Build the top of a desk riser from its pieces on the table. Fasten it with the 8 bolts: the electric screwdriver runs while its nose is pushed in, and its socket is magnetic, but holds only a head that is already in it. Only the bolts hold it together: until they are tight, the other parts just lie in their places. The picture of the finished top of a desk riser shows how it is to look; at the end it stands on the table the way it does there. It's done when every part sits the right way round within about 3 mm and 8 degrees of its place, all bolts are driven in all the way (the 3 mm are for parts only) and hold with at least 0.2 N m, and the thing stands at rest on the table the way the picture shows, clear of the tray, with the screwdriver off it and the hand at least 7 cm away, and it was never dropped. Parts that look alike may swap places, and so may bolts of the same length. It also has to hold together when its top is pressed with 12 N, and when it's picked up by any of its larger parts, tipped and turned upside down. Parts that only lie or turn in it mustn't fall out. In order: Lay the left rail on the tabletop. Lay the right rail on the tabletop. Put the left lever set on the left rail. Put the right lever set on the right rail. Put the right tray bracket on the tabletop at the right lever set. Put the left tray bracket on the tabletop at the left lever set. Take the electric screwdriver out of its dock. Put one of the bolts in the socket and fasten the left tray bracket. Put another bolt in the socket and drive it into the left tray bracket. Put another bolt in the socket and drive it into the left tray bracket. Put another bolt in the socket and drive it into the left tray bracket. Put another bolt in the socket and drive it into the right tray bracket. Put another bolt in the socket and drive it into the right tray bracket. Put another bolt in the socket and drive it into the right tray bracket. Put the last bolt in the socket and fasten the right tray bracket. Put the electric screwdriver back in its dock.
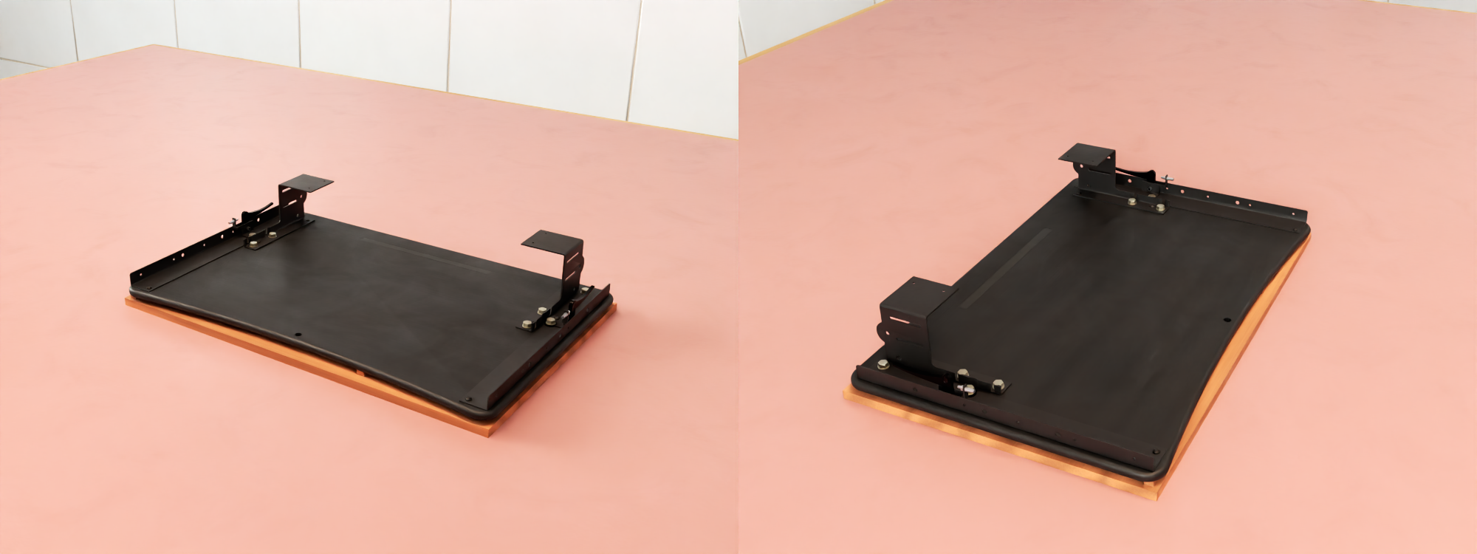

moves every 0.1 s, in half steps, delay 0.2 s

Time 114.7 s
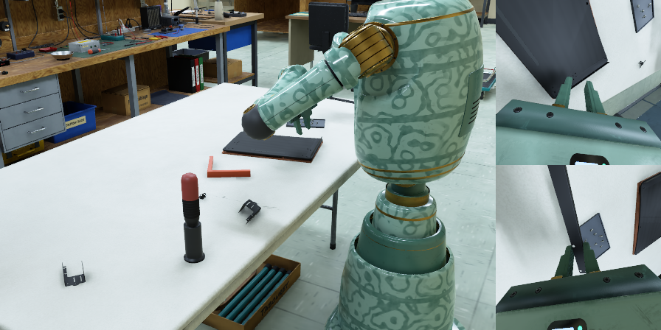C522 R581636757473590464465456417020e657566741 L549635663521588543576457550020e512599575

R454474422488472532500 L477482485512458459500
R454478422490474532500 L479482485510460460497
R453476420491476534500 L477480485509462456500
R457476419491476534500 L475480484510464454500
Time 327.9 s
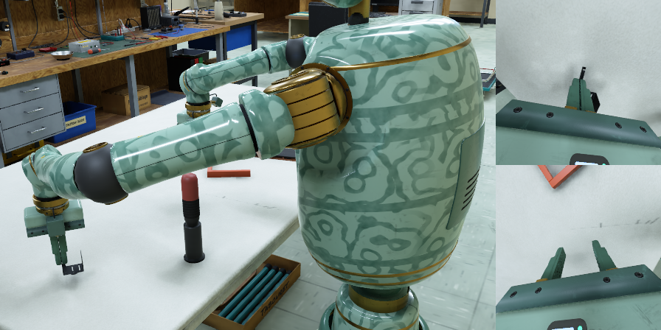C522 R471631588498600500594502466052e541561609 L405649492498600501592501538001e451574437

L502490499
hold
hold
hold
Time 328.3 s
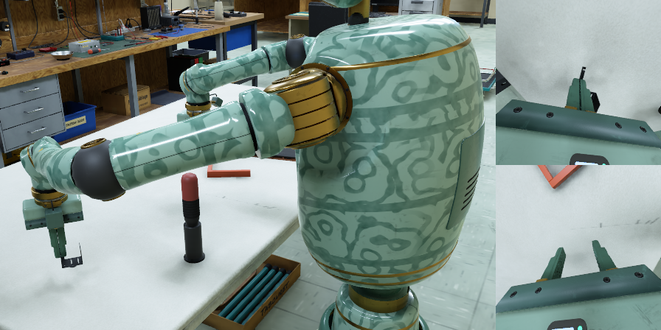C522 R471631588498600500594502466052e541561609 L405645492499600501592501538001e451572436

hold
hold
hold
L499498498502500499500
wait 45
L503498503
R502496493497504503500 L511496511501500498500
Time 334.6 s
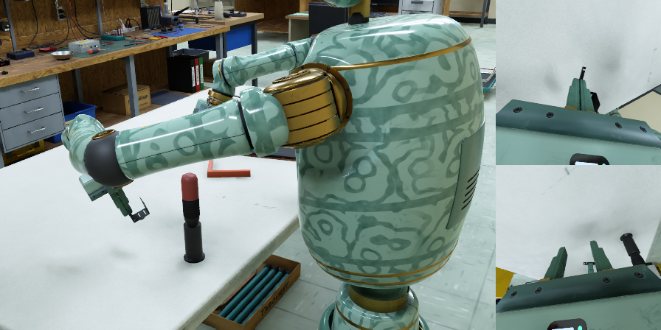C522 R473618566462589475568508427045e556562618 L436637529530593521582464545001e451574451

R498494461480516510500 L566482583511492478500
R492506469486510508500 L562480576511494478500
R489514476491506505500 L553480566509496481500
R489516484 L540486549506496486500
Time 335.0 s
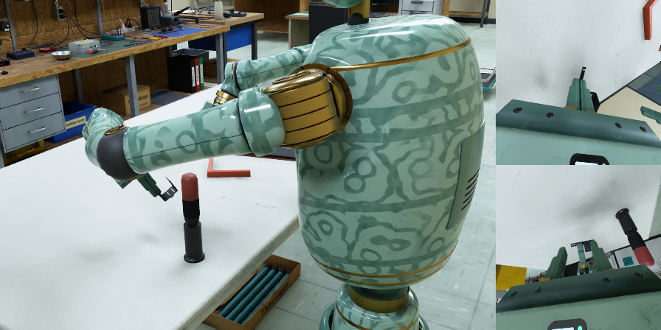C522 R473615558451581467556500417045e559565620 L450634546544585529572447545001e453576462

R492514492 L527492532504498491500
R495510495 L512496515503498495500
L505496505
hold
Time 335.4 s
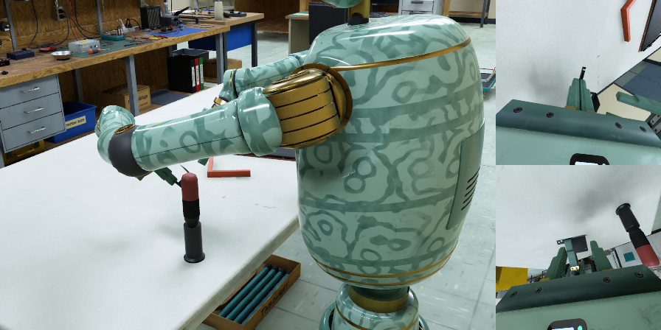C522 R471619555450579465555498416045e558569618 L458631556551579533566439545001e456578469

R502498499
L500500500
hold
hold
hold
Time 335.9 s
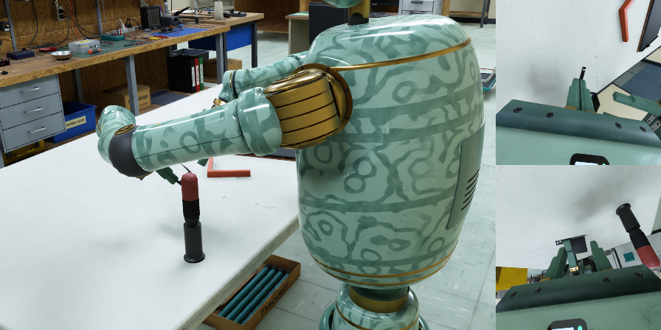C522 R471619555450579465555498416045e557569618 L458631556551579534565439545001e456578470

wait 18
R499502498
R497504497
R492510494
R488516493
R485520492502500499500
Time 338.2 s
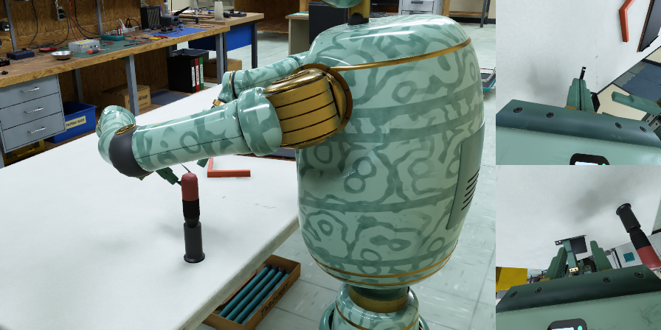C522 R470620554450579465555498416045e557570618 L458631556551579534565439545001e456578470

R487520489
R487520491
R490516492
R493510496
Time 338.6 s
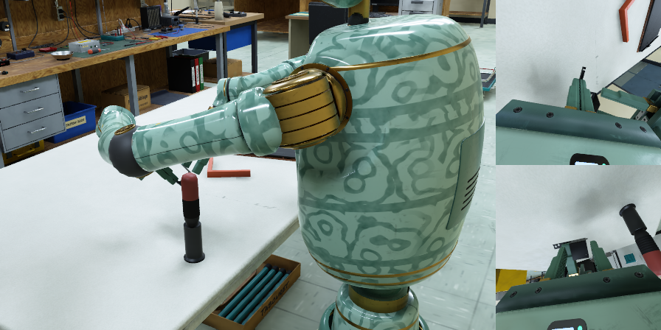C522 R467623553450580466555499416045e554572615 L458631556551579534565439545001e456578470

R495506497
R498504499
hold
hold
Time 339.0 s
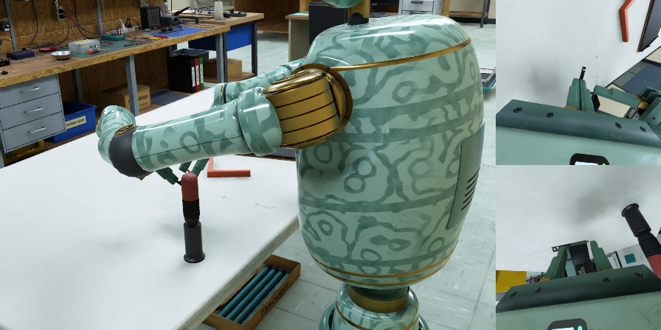C522 R465626552450580466555499416045e552574614 L458631556551579534565439545001e456578470

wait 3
R502498499500500500460
R501498498500500500460
R499498498500500500464
hold
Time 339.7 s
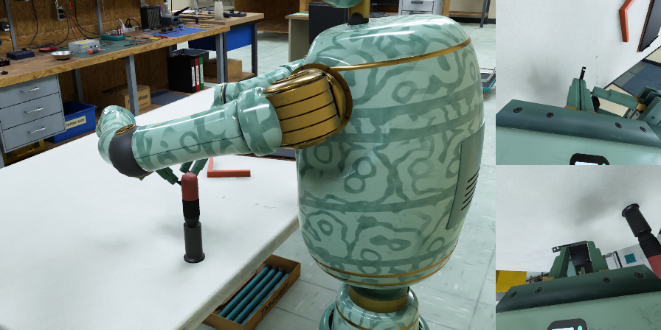C522 R465627552450580466555499416032e552574614 L458631556551579534565439545001e456578470

L502498499500500500514
L502498499500500500509
hold
R502500499 L499496498
L495490497
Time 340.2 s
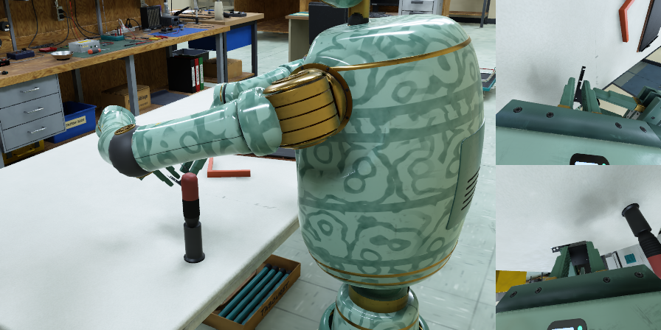C522 R465626552450580466555499416032e552574614 L458631556551579534565439545015e456578470

L490482494
L485474490
L482470486
L482468486
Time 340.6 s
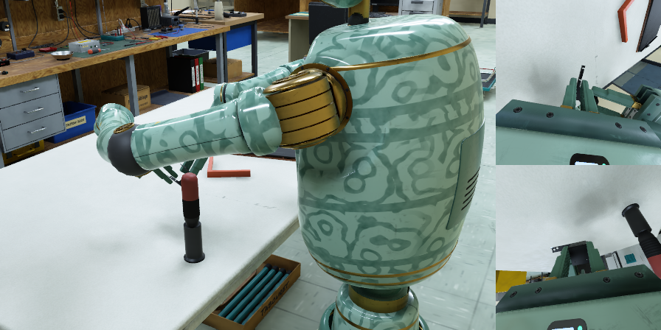C522 R465627552450580466555499416032e552574614 L456629556551579534565439545009e455577469

L487474489
L491482490
L496488495
hold
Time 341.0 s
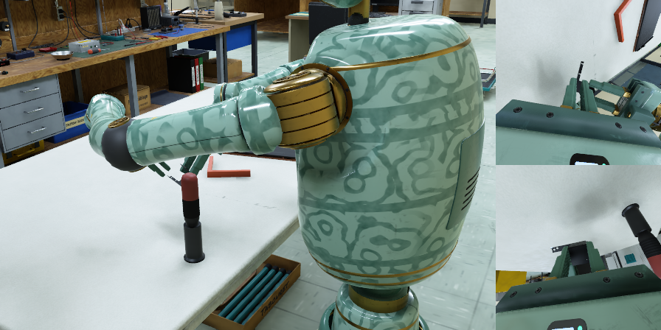C522 R465627552450580466555499416032e552574614 L453623553551579534565439545009e454574467

hold
hold
hold
hold
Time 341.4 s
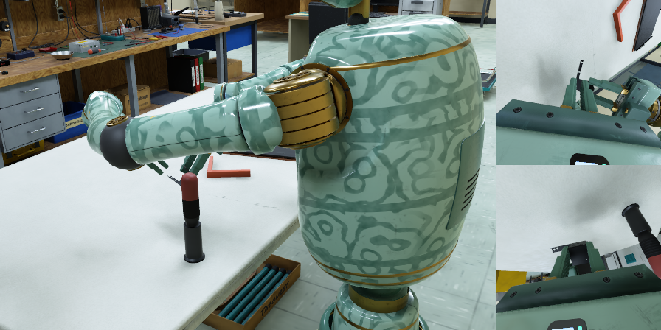C522 R465627552450580466555499416032e552574614 L452622553551579534565439545009e453573467

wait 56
R502498501
R513500511499502496500
R529502523498504492500
R548504539499508488500
R562506551500512484500
R573506563498514478500
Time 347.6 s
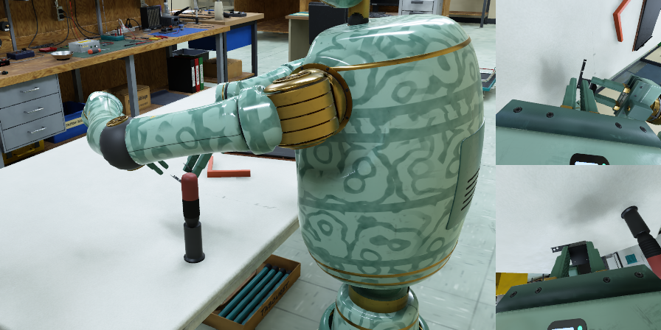C522 R468627554452581466553497416032e554573615 L452622552551579534565439545009e453573467

R582506571497514476500
R582508571499514475500e566470528
R580510571499516475500
R580510571499516475500
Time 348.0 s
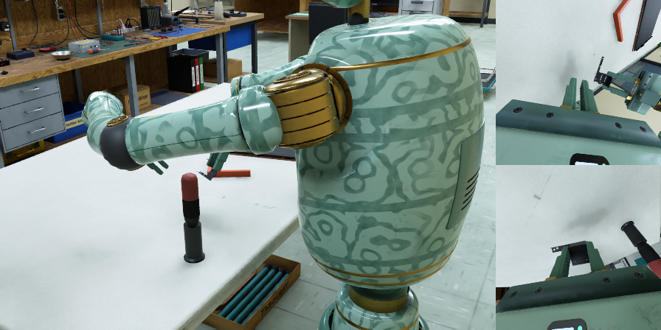C522 R483628567460587470544489411032e567569622 L452622553551579534565439545009e453573467

R580510571502516477500
R580510571502516477500
R580508571502516477500
R580508573502518477500
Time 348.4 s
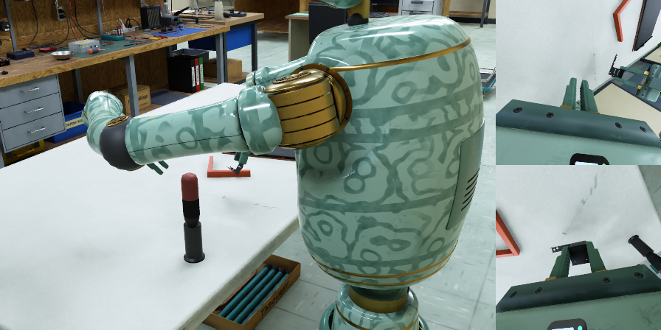C522 R500631583472592474530482406032e582564626 L452622553551579534565439545009e453573467

R582508573504518476500
R582506573504518478500
R580504571504518478500
R580504573504518478500
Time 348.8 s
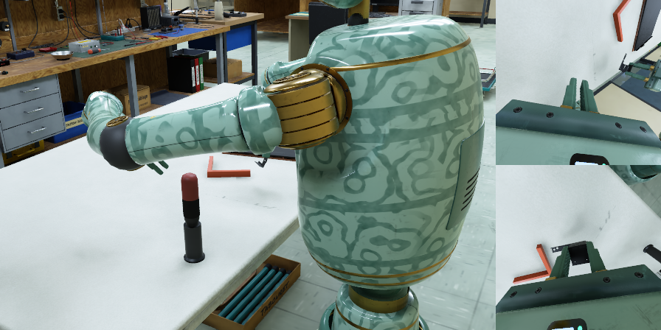C522 R515633596483596477517480403032e595561626 L452622553551579534565439545009e453573467

R582506573506516478500
R584508570506518478500
R582508571506518478500
R583508575508518477500
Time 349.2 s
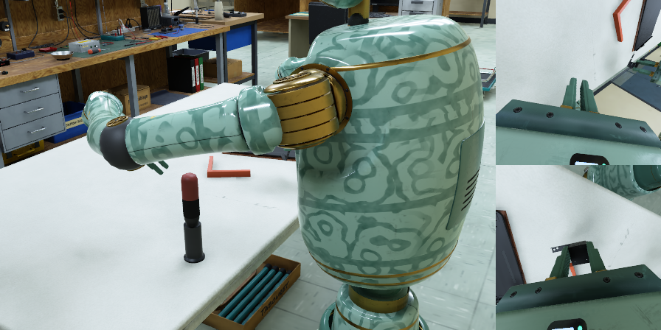C522 R532634612495598481501482402032e607559625 L452622553551579534565439545009e453573467

R583506575509518479500
R583504575509518481500
R583504575511518480500
R576506566509516481500
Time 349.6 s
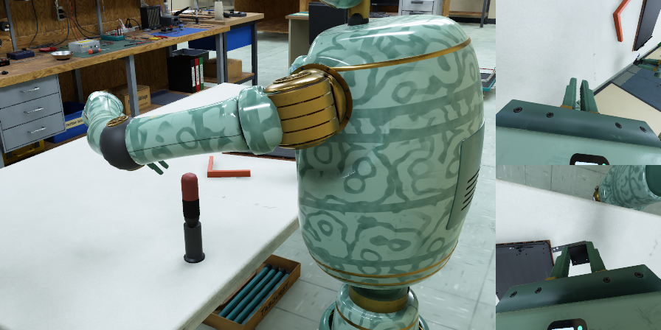C522 R549636627508599486486487402032e615558623 L452622553551579534565439545009e453573467

R565506557508514483500
R549504543507510488500
R533502530506506490500
R516500514
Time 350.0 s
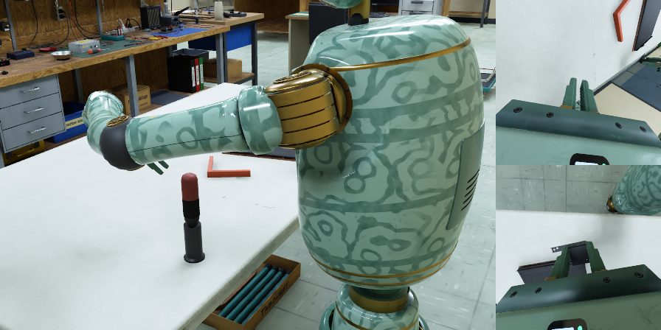C522 R568637644521597490471497404032e619557621 L452622553551579534565439545009e453573467

R505500505
hold
hold
hold
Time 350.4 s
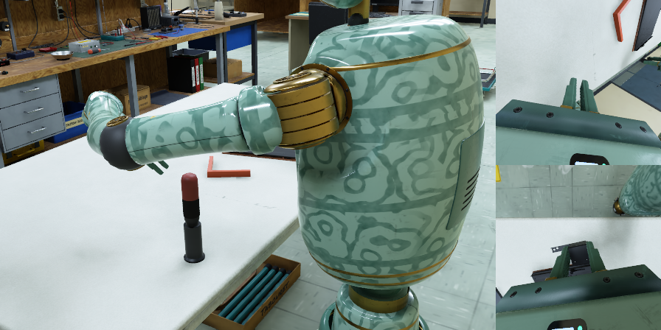C522 R572638648525597492468500405032e620557621 L452622553551579534565439545009e453573467

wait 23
R496498501
R487500504
R475502507e474498509
R461504511
R452504513
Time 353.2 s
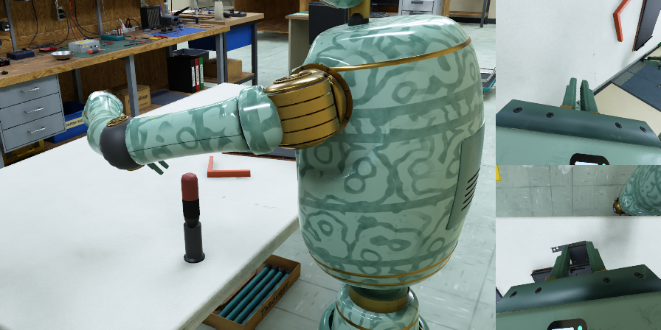C522 R571638648525597492468500405032e618558621 L452622553551579534565439545009e453573467

R444506515502502499500
R440504516
R442506516e441506512
R450510514
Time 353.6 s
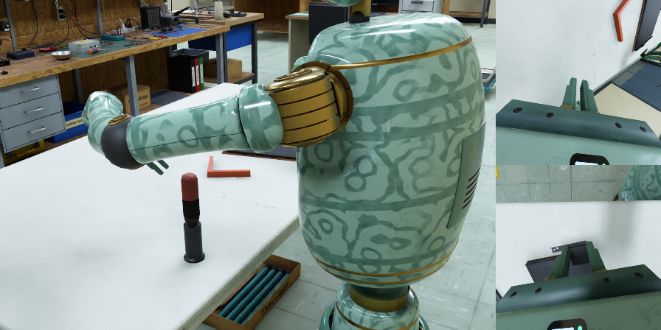C522 R561639651525596492468500405032e608559624 L452622553551579534565439545009e454573467

R462514513
R477520506
R490524503
R498520501
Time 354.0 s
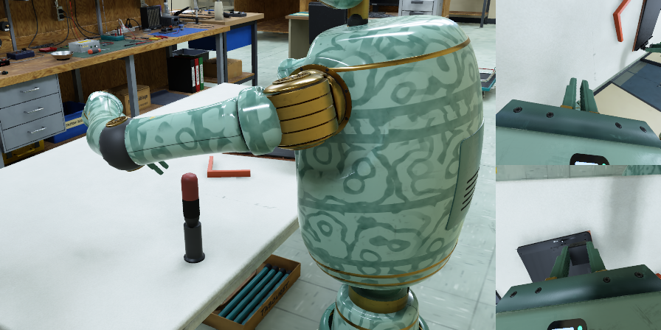C522 R550641654525596492467501405032e597561626 L452622553551579534565439545009e453573467

R500514500
R500506500
hold
hold
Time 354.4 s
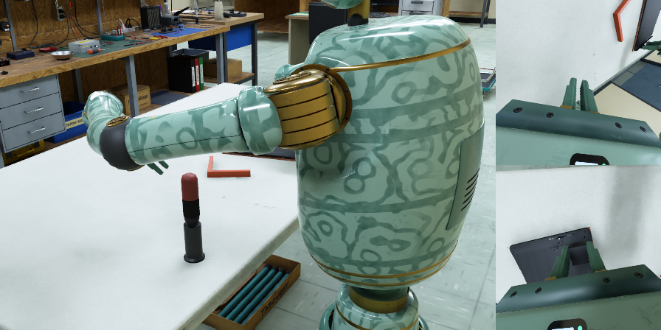C522 R549646655525596492468501405032e594563626 L452622553551579534565439545009e453573467

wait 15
R501500498
hold
R501502498
R500502500
R498502501
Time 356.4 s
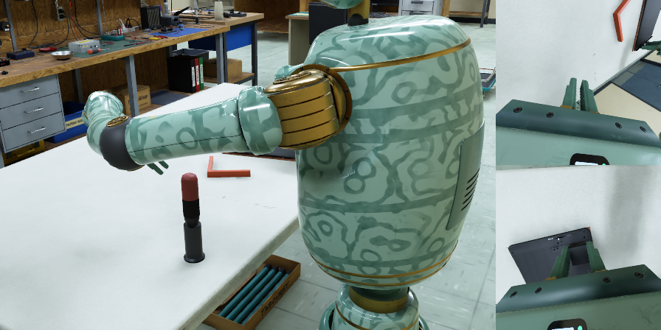C522 R549646654525597492468501405032e594563626 L452622553551579534565439545009e453573467

hold
R498500499
R499502498
hold
R502502499501500502500
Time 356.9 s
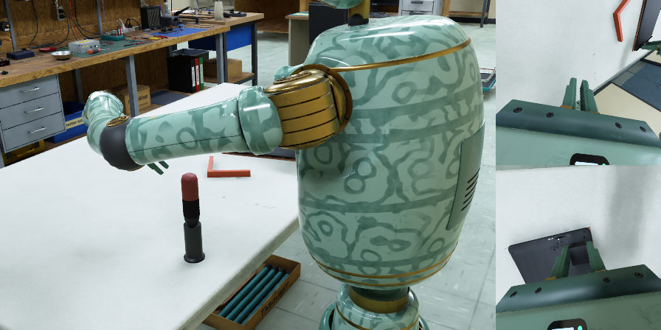C522 R549647655526596492468501405032e593563626 L452622553551579534565439545009e453573467

hold
hold
R501500502
R499500502
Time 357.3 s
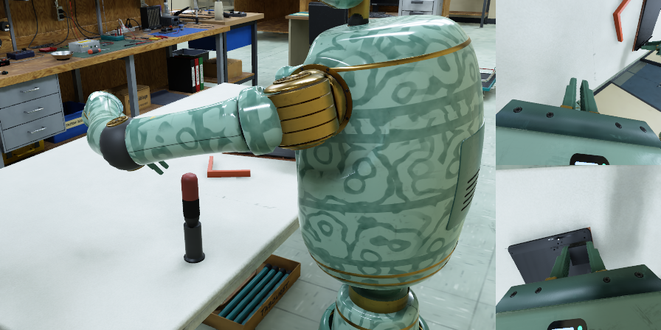C522 R549647654525597492468501405032e594563626 L452622552551579534565439545009e453573467

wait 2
R498500501
hold
R499500498
R500500500
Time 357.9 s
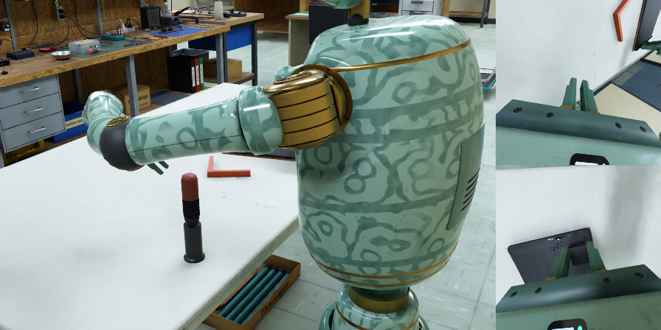C522 R549647655525596492468501405032e593563626 L452622552551579534565439545009e453573467

R500502500
hold
hold
hold
hold
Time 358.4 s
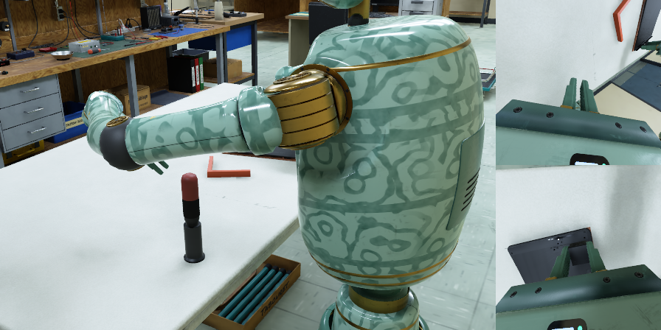C522 R549647655525596492468501405032e594563626 L452622552551579534565439545009e453573467

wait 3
R499500498
R501500498
hold
R502502499
hold
R502502501
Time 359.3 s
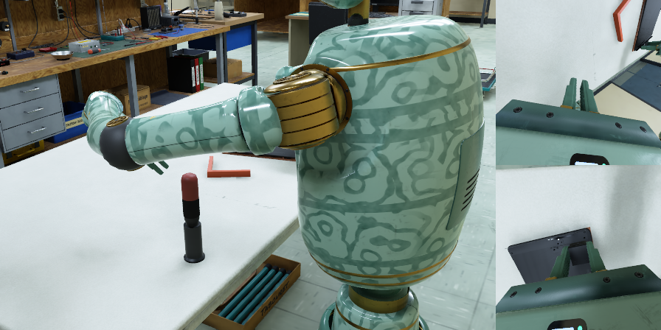C522 R549647654525597493468501405032e594563626 L452622553551579534565439545009e453573467

R501502502
R499502502
hold
R497502503
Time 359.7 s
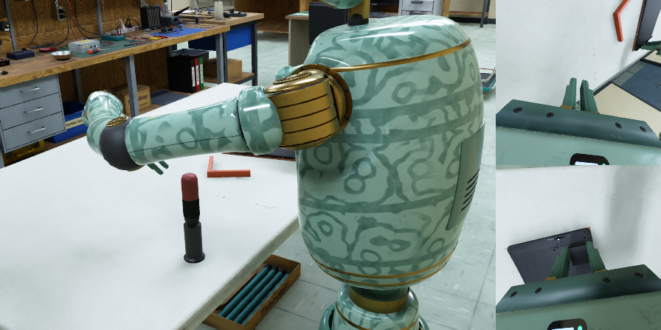C522 R549647654525597492467501405032e594563626 L452622552551579534565439545009e453573467

hold
R496502501
R496502499
R498502499
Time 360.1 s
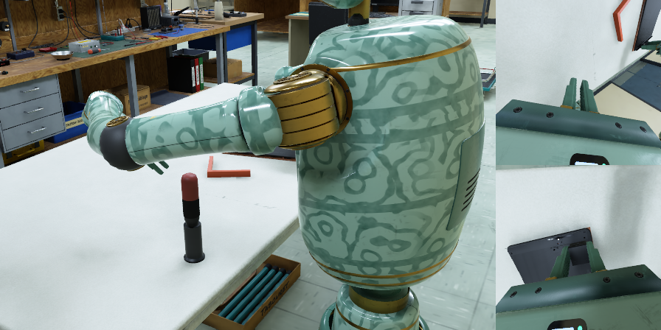C522 R549647655525596492468500405032e593563626 L452622552551579534565439545009e453573467

R497500497
R499500496
hold
R501502498
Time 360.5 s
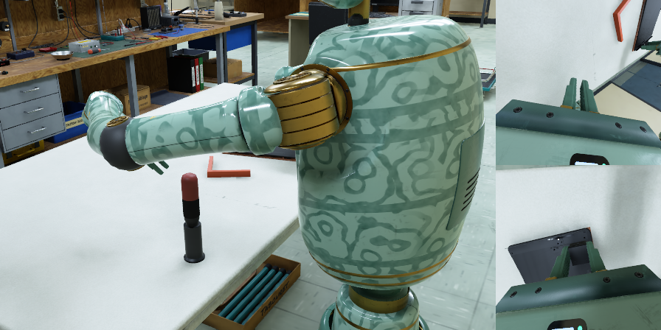C522 R549647654526596493468502405032e594563626 L452622553551579534565439545009e453573467

hold
R500502500
hold
hold
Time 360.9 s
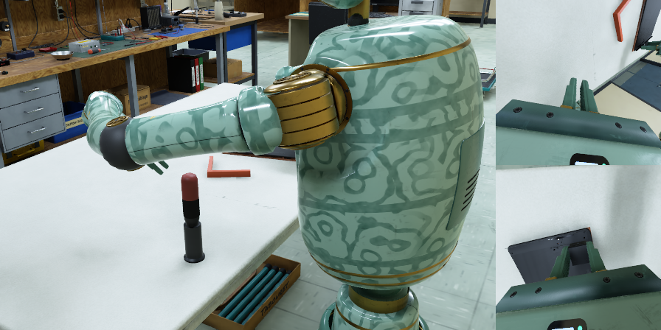C522 R549647654525597493468501405032e594563626 L452622552551579534565439545009e453573467

hold
hold
R500502500
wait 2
R500502500500500500515
R500502500500500500506
R500500500
R498494501
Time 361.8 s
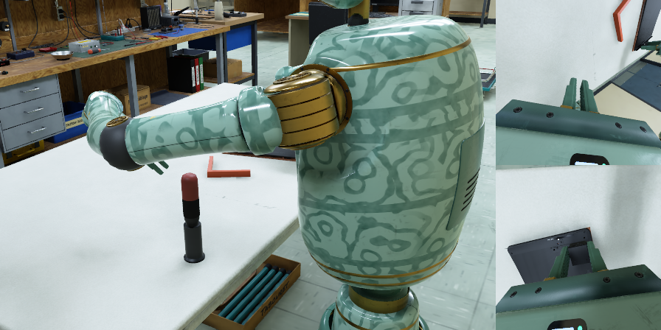C522 R549647654525597492468501405034e594563626 L452622552551579534565439545009e453573467

R498486501501500502503
R494478502
R494470502500500500525
R494462502
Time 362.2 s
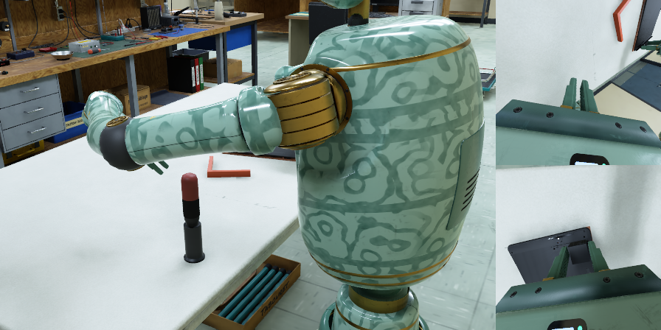C522 R549646655525597492468501405039e594563626 L452622553551579534565439545009e453573467

R496458501500500500518
R499464498
R501474498
R499486498
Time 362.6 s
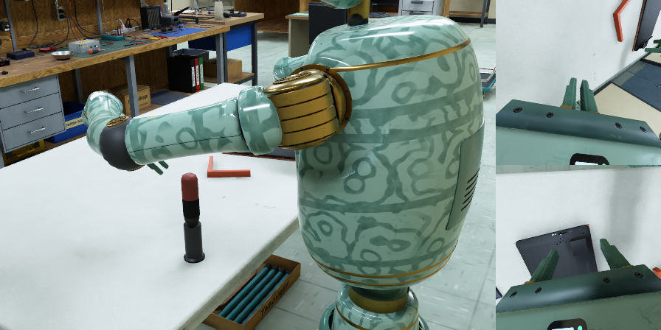C522 R548640655524597492468501405079e595560626 L452622553551579534565439545009e453573467

hold
hold
hold
hold
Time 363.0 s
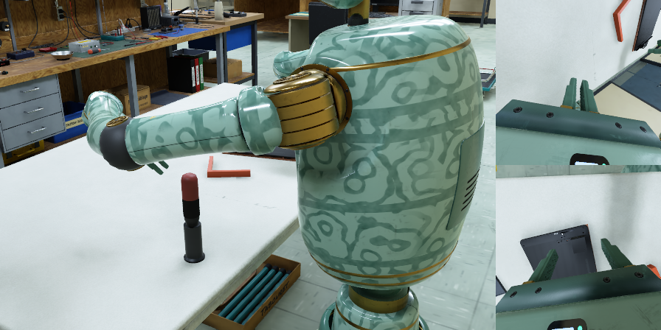C522 R547635655524597492468501405083e596559627 L452622553551579534565439545009e453573467

hold
hold
hold
R502498499
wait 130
L499498498500500500506
L502494493501502502500
L507484488500506506515
L512470476499510513500
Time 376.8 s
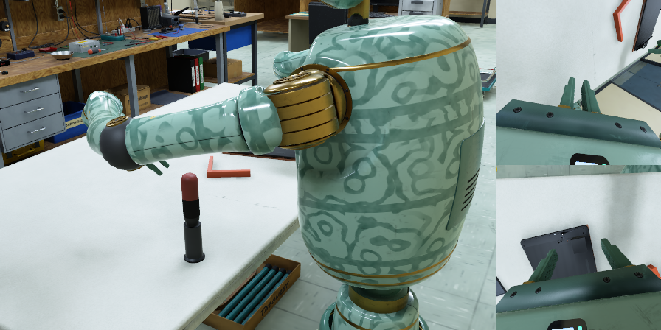C522 R547635655525597492468501405083e596559627 L452622552551579534565439545015e453573467

L517456464501514518522e484464459
L522446450500520523500
L528442443499524525519
L532446435495528528500
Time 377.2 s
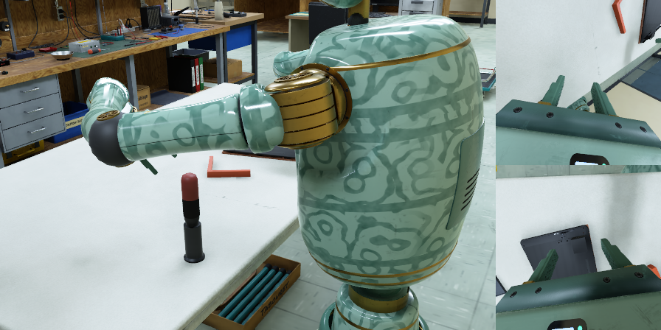C522 R547635655525597492468501405083e596559626 L455614547545584530575446539051e451569461

L535448430494532531509
L538452425493534533500
L539458425492536531500
L539466425490536530500
